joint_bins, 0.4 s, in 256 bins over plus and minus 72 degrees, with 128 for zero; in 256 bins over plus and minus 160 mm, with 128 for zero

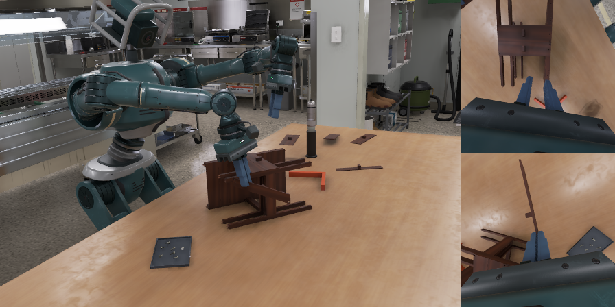R joints 108 36 -115 72 -75 69 40, 609 -246 176, 21 6 -98, -13 -99 -9, 2. L joints 102 19 -84 64 -70 98 -88, 536 65 280, -10 -23 -97, -69 72 -10, 24. Torso joints 328. Base. Camera 1186 -1207 595, -52 80 -29, 85 53 -5

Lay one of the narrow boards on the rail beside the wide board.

131 150 142 155 148 122 136 0 130 114 130 121 138 121 184 55 128 128 128 128
